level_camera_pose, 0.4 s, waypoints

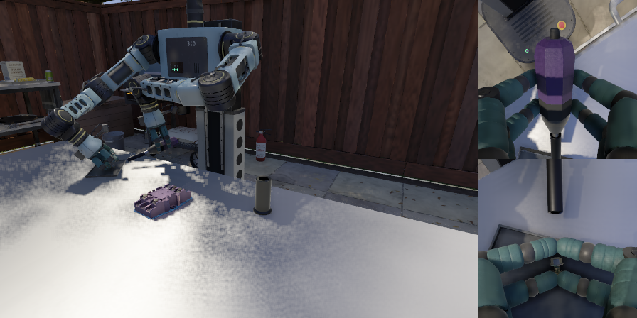R -427 364 923, 60 75 27, 42 0 -91, 0, tips 19 -7 109, 19 7 109, -19 7 108, -19 -7 108. L -278 310 993, 20 97 10, 43 0 -90, 27, tips 19 19 130, 19 -24 131, -19 -23 131, -19 20 130. Base. Camera 375, 0 34 94, 100 -1 0
R393591481560575527542500409000t500500500i500500500m500500500r500500500 L431577498520597510543500410027t500500500i500500500m500500500r500500500 B500500500

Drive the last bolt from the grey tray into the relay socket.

R394592481561575528542500409000t500501498i500497497m500498498r500502498 L427579497520598509542500409012t500475488i499539480m499539479r499463477
